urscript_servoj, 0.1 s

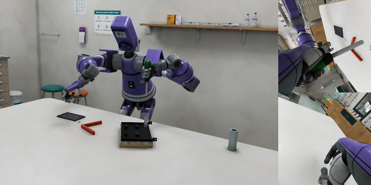R joints 129 7 -98 52 59 -96 101, 698 -114 888, 2 -5 -100, 53 -85 5, 4, tips 18 33 107, 18 61 108, 6 43 74, -10 40 66. L joints 74 65 -9 108 109 -61 -107, 567 258 1052, 91 -22 -34, 27 96 10, 0, tips 66 -95 79, 21 -31 72, 5 -28 60, -10 -25 54. Torso joints 299. Base. Camera 2004 725 1324, -92 -31 -23, -33 94 4
servoj([2.2573, 0.1296, -1.7087, 0.9101, 1.0357, -1.6763, 1.7595]) # right
rq_move(244) # right
set_thumb([0.018, 0.033, 0.107]) # right
set_index([0.018, 0.061, 0.108]) # right
set_middle([0.006, 0.043, 0.074]) # right
set_ring([-0.010, 0.040, 0.066]) # right
servoj([1.2852, 1.1396, -0.1596, 1.8936, 1.9040, -1.0635, -1.8717]) # left
rq_move(255) # left
set_thumb([0.066, -0.095, 0.079]) # left
set_index([0.021, -0.031, 0.072]) # left
set_middle([0.005, -0.028, 0.060]) # left
set_ring([-0.010, -0.025, 0.054]) # left
set_torso([0.299])
set_base([0.000, 0.000, 0.0000])

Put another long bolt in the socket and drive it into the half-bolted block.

servoj([2.1964, 0.0108, -1.7359, 0.7739, 1.0470, -1.8064, 1.9977]) # right
set_index([0.018, 0.060, 0.108]) # right
servoj([1.2943, 1.1399, -0.1627, 1.8923, 1.9058, -1.0695, -1.8664]) # left
set_thumb([0.065, -0.095, 0.080]) # left
set_index([0.022, -0.031, 0.066]) # left
set_middle([0.005, -0.032, 0.059]) # left
set_ring([-0.011, -0.029, 0.051]) # left
